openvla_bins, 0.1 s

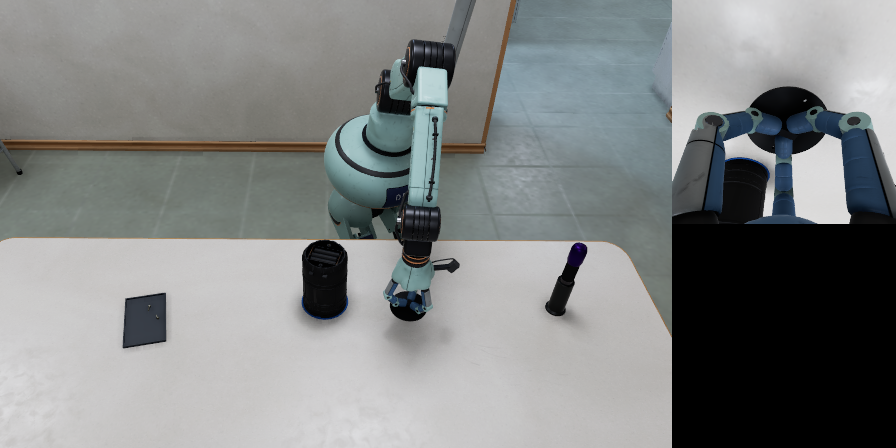R 169 186 1368, -1 75 66, -38 61 -70, 8, tips 0 -11 132, 11 6 133, -11 6 132. Base. Camera 1109, 1 -75 -66

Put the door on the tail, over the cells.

123 117 122 128 136 136 0 128 128 129 128 128 128 128 128 128 128 128 128
